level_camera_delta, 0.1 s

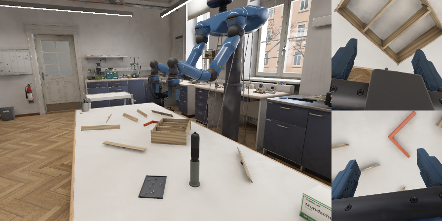R -96 220 1684, 1 100 0, 40 0 -91, 94. L 48 215 1301, 0 100 0, -41 0 91, 94. Base. Camera 501, 0 23 97, 100 2 0

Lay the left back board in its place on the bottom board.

R500500500 L500500500 B502450500
